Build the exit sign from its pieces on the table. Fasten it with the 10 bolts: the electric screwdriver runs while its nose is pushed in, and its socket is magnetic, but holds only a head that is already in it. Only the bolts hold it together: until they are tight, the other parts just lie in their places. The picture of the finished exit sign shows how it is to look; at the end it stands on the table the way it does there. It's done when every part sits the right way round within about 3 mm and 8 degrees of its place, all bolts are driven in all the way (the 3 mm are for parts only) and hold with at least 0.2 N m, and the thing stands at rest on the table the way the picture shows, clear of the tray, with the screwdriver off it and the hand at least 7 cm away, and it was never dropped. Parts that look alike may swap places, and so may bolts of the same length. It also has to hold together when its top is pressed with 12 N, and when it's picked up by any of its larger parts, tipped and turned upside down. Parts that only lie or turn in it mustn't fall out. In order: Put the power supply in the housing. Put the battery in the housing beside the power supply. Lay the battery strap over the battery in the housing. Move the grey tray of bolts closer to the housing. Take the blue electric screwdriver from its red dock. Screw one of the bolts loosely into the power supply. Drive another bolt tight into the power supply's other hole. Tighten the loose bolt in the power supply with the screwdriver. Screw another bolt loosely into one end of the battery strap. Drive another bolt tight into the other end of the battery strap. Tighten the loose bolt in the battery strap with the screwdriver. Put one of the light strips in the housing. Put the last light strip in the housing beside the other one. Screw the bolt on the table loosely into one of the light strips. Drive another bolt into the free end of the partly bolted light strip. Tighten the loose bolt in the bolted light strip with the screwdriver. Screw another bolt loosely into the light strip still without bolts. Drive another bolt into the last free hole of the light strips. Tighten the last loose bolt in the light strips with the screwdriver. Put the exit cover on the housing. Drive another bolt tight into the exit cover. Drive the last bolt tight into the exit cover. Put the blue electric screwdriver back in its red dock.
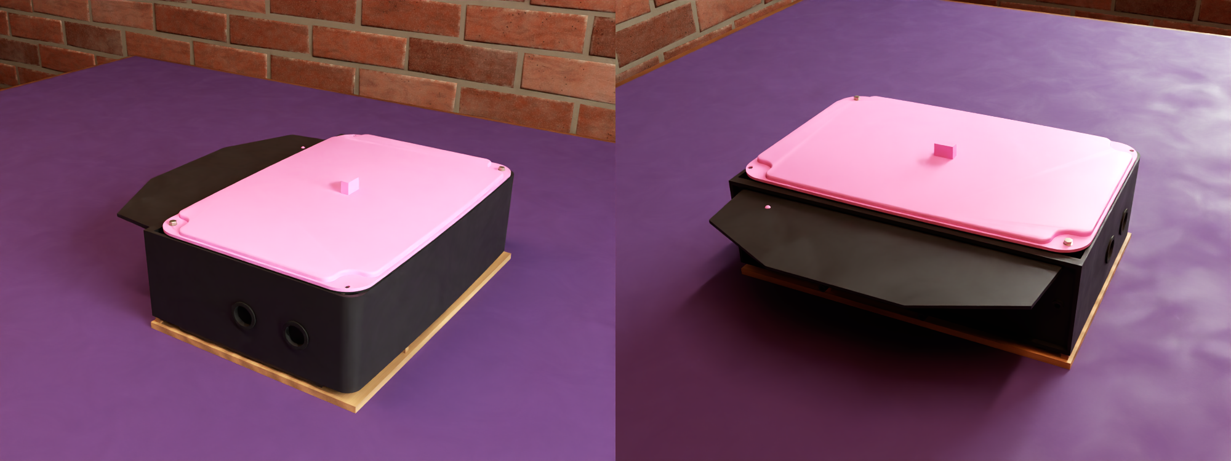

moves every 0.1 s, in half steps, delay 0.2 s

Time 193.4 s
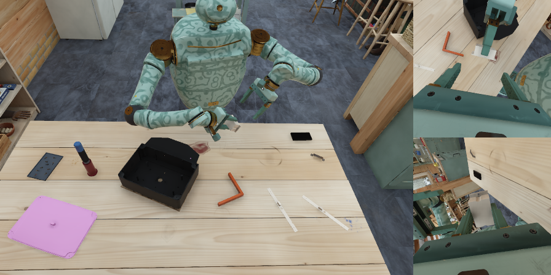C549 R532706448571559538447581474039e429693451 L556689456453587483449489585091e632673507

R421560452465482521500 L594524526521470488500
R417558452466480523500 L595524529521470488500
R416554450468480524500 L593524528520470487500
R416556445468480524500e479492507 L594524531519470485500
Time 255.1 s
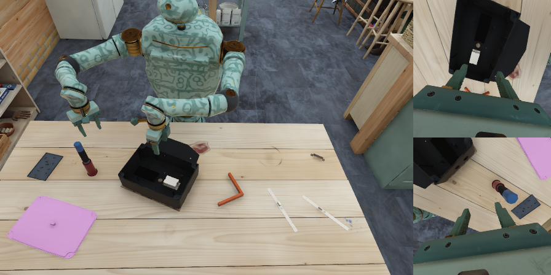C549 R399708433501600499429501429057e363670493 L476709418501600501525499597064e541665448

B494540539
B495529529
B497517516
hold
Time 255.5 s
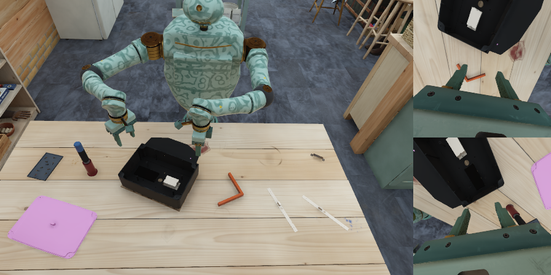C549 R432708425501600500438500421057e388670480 L509709419500600501513499599064e570665457

hold
hold
hold
hold
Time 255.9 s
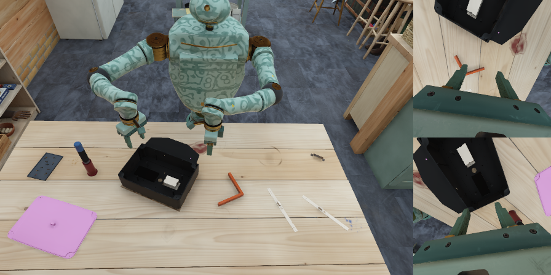C549 R433708425502600500439501421057e390670480 L511709419501600501513499599064e572665458

hold
hold
hold
hold
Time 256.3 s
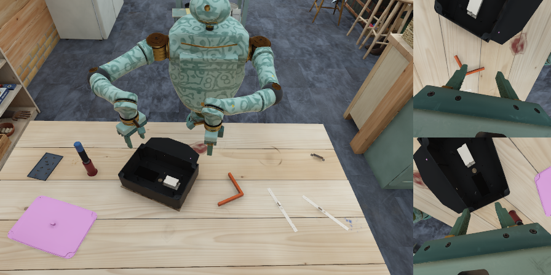C549 R433708425502600500439501421057e390670480 L511709419500600501513499599064e572665458

hold
hold
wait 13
L517504506500496500500
L543512512500490500500
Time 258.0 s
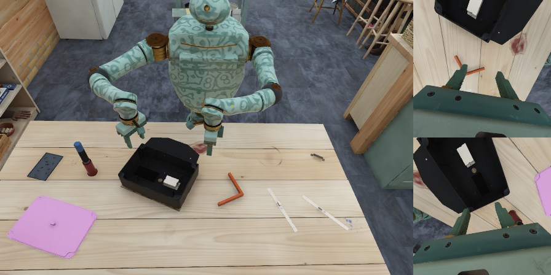C549 R433708425502600500439501421057e390670480 L511709419500600501512499599064e572665458

L569522518500486500500
L589530524500482500503
L599532526500478500500
L600530527500476500495
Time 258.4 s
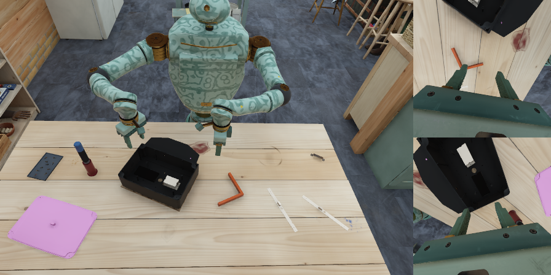C549 R433708425502600500439501421057e390670480 L525714422500600500502500600067e587668460

L599530526503478499500
L597530525503478499500e581522544
L597530525501478498500
L599528526500478500500
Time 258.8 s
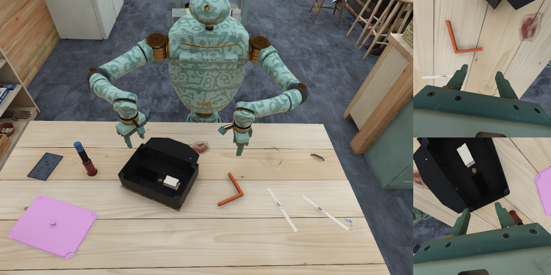C549 R433708425502600500439501421057e390670480 L549722428500600501483500599062e607672468

L596528527500478500500
L594530526503478499500
L594528526503478499500
L596526527500478500500
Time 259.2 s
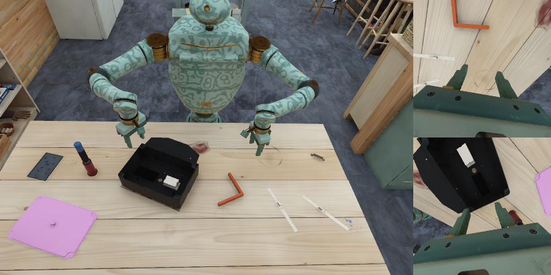C549 R433708425502600499439501421057e390670480 L568727433500600501469499595062e622675481

L597526525498478499500
L598528524500478500500
L595530524500480500500
L597532525501480498503
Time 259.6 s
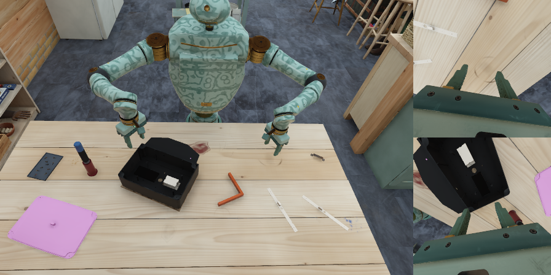C549 R433708425502600500439501421057e390670480 L592734439500600500451499587062e634675496

L597530525501478498500
L597528525500478500496
L596528523500478500500
L596528523500478500500
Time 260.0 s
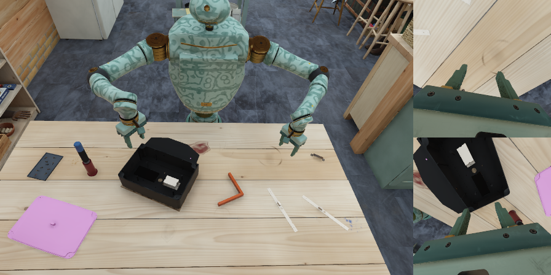C549 R433708425502600500439501421057e390670480 L611740443500600501439499579061e641674509

L597528525498478499500
L595528529498478499500
L594528531500478500500
L595528529500478500503
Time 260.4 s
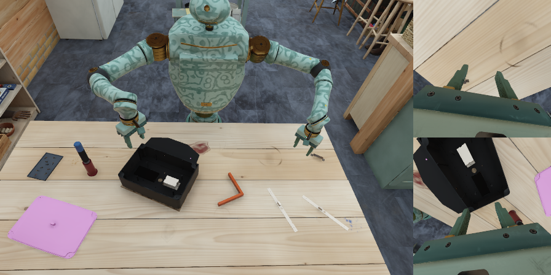C549 R433708425502600499439501421057e390670480 L635748449500600500425499566061e644671518

L596528527498478499500
L596528527499478497495
L581524522501482498500
L560518514500486500500
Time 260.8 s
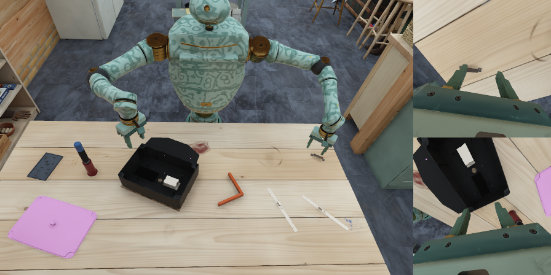C549 R433708425501600499439500421057e390670480 L656754455500600500415500553059e645671522

L532510507498492499500
L512504504
hold
hold
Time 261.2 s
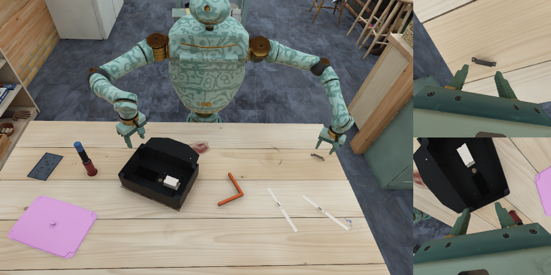C549 R433708425501600500439501421057e390670480 L662756456500600500413500549059e644672522

hold
hold
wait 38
L495512502
L490530502
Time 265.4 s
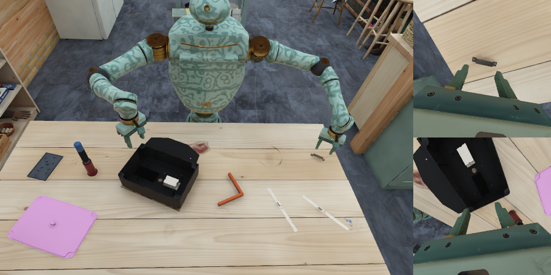C549 R433708425501600500439500421057e390670480 L662756456500600500413500549059e644672522

L490540502
L495544502
L496540503
L499532502
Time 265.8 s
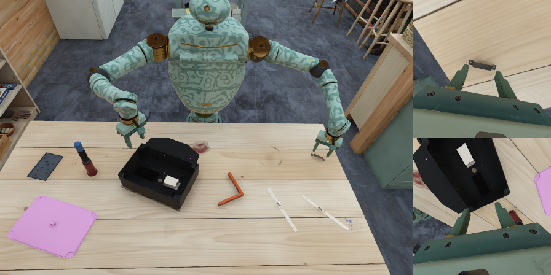C549 R433708425501600500439501421057e390670480 L661764456500600500413500549059e643675520

L500524500
L501518498
L500510500
hold
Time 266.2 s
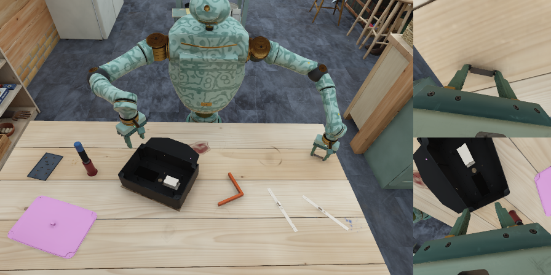C549 R433708425501600499439500421057e390670480 L661770456500600500413500549059e642678518

hold
L500498500500500500460
L500500500500500500460
L500500500500500500490
L499500502500500500490
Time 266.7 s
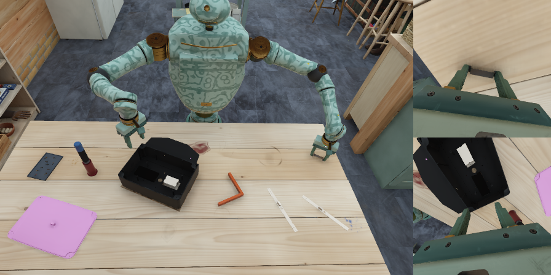C549 R433708425501600499439500421057e390670480 L661771456500600500413500549050e642679518

L499500502500500500490
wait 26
L500494500
L500482500
L502464501
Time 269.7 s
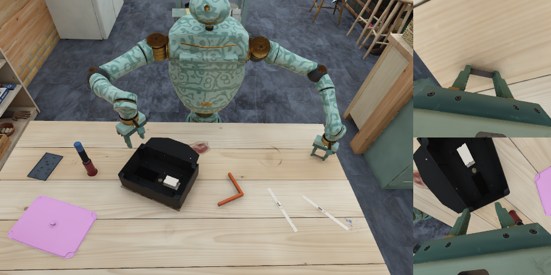C549 R433708425501600500439501421057e390670480 L660770456500600500413500549050e642678518

L502442501
L502426501
L499418502
L497416501
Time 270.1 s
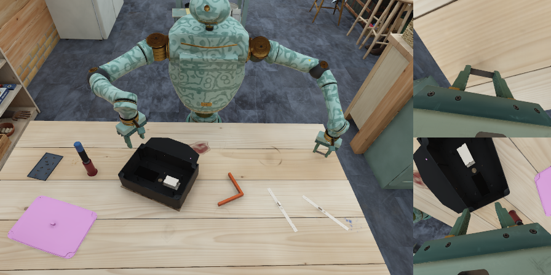C549 R433708425501600500439501421057e390670480 L661759456500600500413501549050e644673522

L498414499
L498422499
L498438499
L500460500
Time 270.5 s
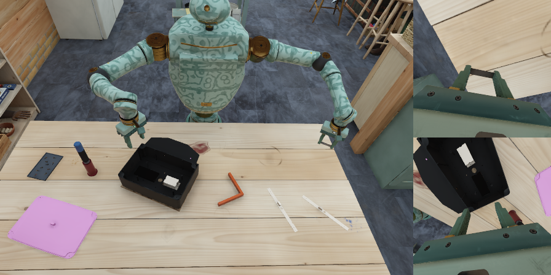C549 R433708425501600500439501421057e390670480 L660739456500600500413500549050e646666526

L500482500
L500496500
hold
hold
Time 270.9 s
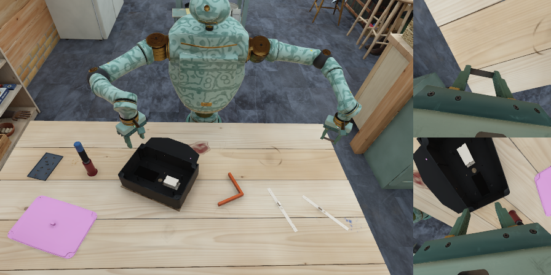C549 R433708425501600500439501421057e390670480 L660736456500600500413500549050e646665527

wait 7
L500498500
B500495500
B500485500
B500475500
B500466500
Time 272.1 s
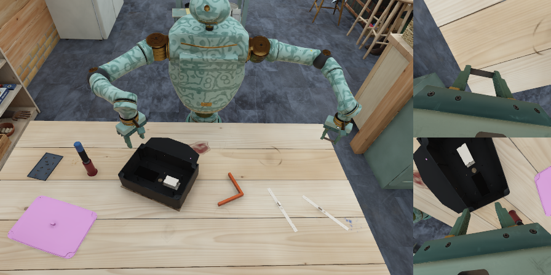C549 R431708425501600499439500421057e387670480 L658736456499600500413499549050e643665527

B500457500
B500451501
B500446501
B500442500
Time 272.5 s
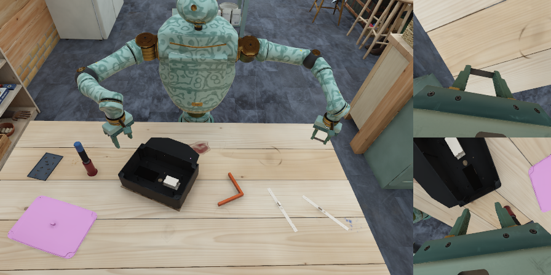C549 R416708424501600499439500421057e369670479 L643736456500600500413500549050e625665526

B500441500
B500442500
B501445500
B501449500
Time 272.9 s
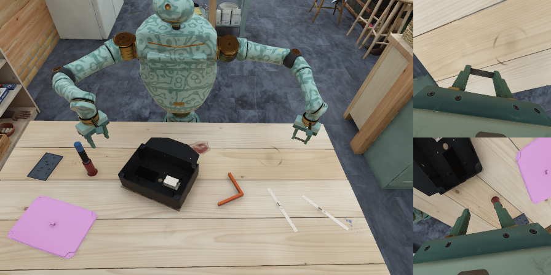C549 R390708424502600500439501421057e344670478 L617735455500600500413500549050e600665526

B500456500
B500464500
B500473500
B500484500
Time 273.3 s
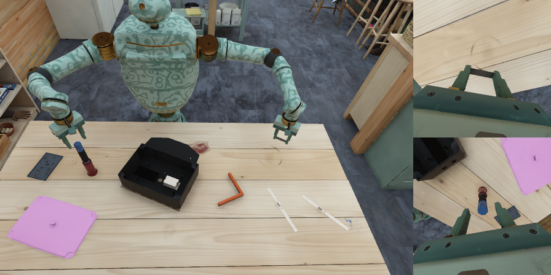C549 R369708423502600500439501421057e324670477 L596735454500600500413500549050e580665525

hold
hold
hold
hold
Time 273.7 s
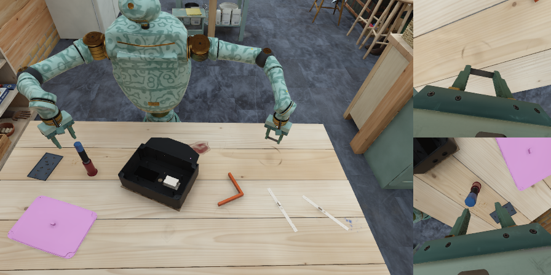C549 R364708422502600500439501421057e320670477 L591736454500600500413500549050e576665525

hold
hold
hold
hold
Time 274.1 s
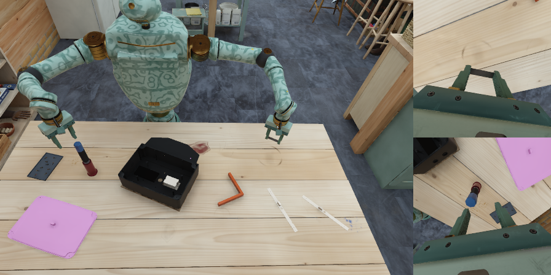C549 R363708422502600500439501421057e320670477 L590736454500600500413500549050e576665525

hold
hold
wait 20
L484498497500504500500
L460498491500512500500
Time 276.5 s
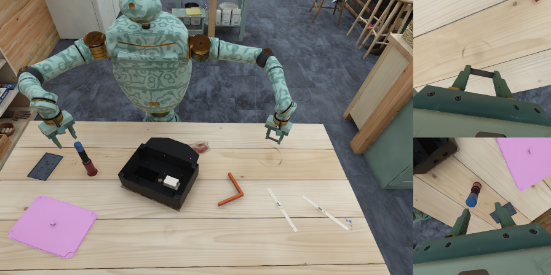C549 R364708422501600500439500421057e320670477 L590736454500600500413500549050e576665525

L431500486500518500500
L411502481500524500500
L403502479500526500500
L402500476500526500500
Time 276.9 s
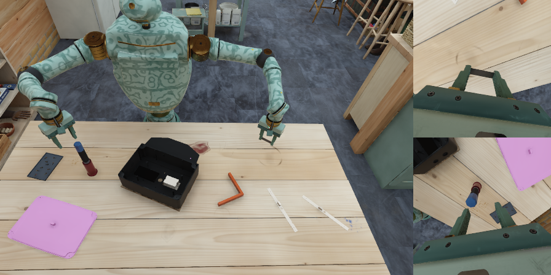C549 R364708423501600500439501421057e320670477 L574736450500600500422500562050e576666523

L402500476501528503500
L403502479501528503500
L401504478500528500500
L400504477500526500500
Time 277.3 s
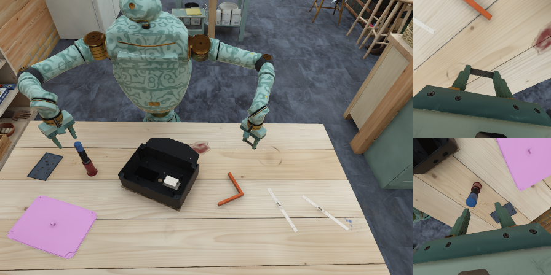C549 R364708422501600500439500421057e320670477 L552736446500600500436500577050e574671516

L400502477500526500500
L401504478500528500500
L401504478500528500500
L399500479499526502500
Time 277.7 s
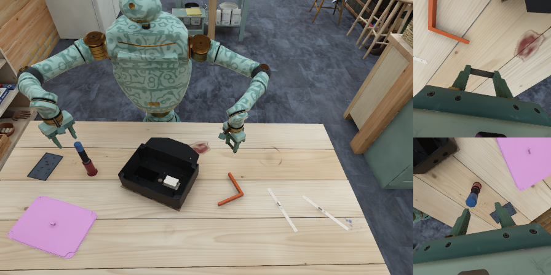C549 R364708422501600500439500421057e320670477 L530737441500600500453500589050e569677505

L400500482499526502500e462516437
L401500480500528500500
L401500478500528500500
L401500478499526502500
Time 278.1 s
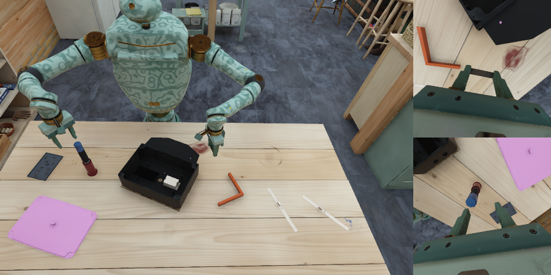C549 R364708423501600500439500421057e320670477 L508738436500600500473500596050e560682491

L399500479499526502500
L399500479500528500500
L403502479500528500500
L403502479497526501500
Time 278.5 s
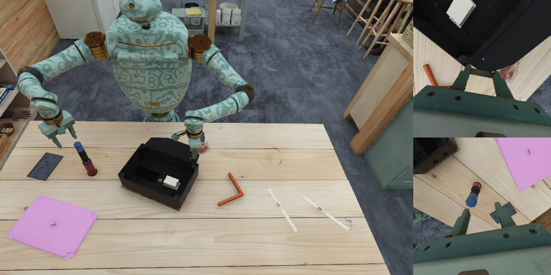C549 R364708422501600499439500421057e320670477 L488738432500600501491499600050e546685476

L401502480497526501500
L400500482500526500500e413514459
L400502482500528500500
L401504480499528502500
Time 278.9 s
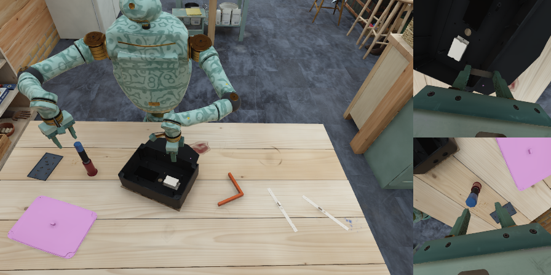C549 R364708422501600499439500421057e320670477 L466739428501600501511499599050e528687466

L404510477497526501500
L406518478497524501500
L419542483499520502500
L444570488499516502500
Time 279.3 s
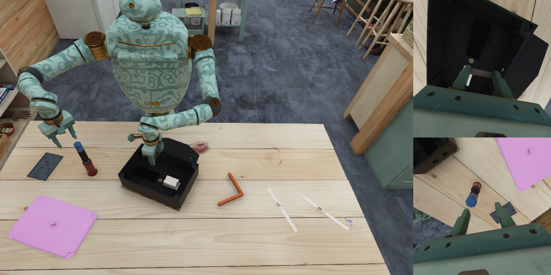C549 R364708422501600500439500421057e320670477 L442742423501600501533499594050e507689461

L471578495
L492564498497502501500
L502540501
L502516501
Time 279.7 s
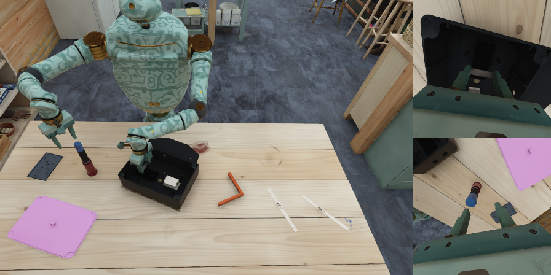C549 R364708422501600500439500421057e320670477 L436756422501600501538499592050e496696464

L502504501
hold
hold
hold
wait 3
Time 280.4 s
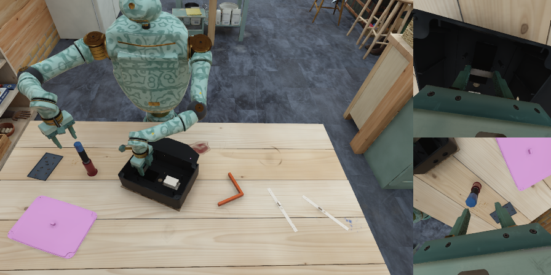C549 R364708422501600500439501421057e320670477 L436758422500600500538500593050e496698464

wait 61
L500500500500500500508
L500506500
L500516500501500503500
L500524500501500503508
L500526500
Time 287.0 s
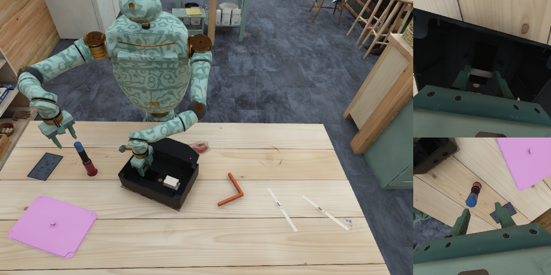C549 R364708422501600500439501421057e320670477 L436761422500600501538499593050e496698465

L502520501499500502500
L502512501
L502504501
L501502503
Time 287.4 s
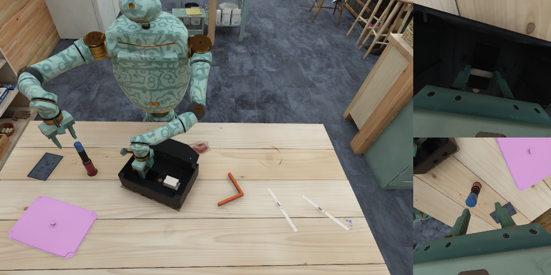C549 R364708422501600500439501421057e320670477 L437765422499600501538500593050e495700466

L501504503
L502506501
L500508500
L500508500
